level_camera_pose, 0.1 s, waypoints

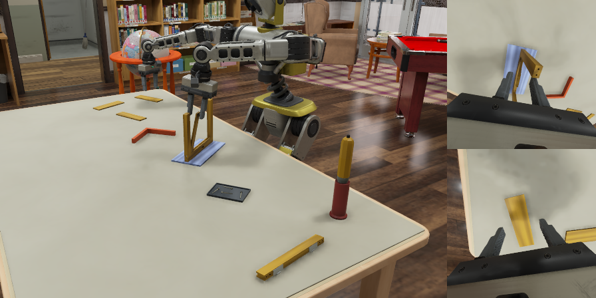R -377 543 2112, 0 100 0, -54 0 -84, 72. L -92 438 1346, -14 99 6, -91 -16 39, 36. Base. Camera 613, 0 39 92, 100 0 0
R406636778500600500446500416072 L477609587486599506409484539036 B500500500

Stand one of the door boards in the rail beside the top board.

R405648780500600500447500415066 L479601587486599506409484539036
